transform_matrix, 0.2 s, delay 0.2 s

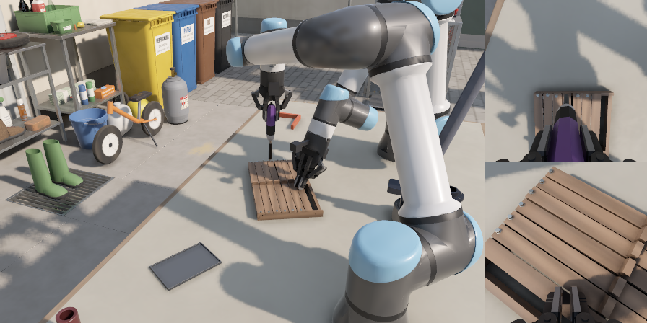R 323 -17 813, 22 38 -90, 87 -50 0, 9. L 468 -153 961, 2 -1 -100, -90 -44 -1, 28. Camera 72 1046 1454, 34 -82 -47, -93 -38 -2
right matrix: 0.448 0.866 0.222 0.323 0.779 -0.500 0.378 -0.017 0.439 0.003 -0.899 0.813; gripper: 0.009
left matrix: 0.441 -0.898 0.017 0.468 -0.897 -0.441 -0.012 -0.153 0.019 -0.010 -1.000 0.961; gripper: 0.028

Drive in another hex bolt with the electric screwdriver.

right matrix: 0.451 0.866 0.217 0.322 0.781 -0.500 0.374 -0.017 0.432 0.001 -0.902 0.805; gripper: 0.010
left matrix: 0.441 -0.897 0.017 0.468 -0.897 -0.441 -0.013 -0.153 0.019 -0.009 -1.000 0.956; gripper: 0.018
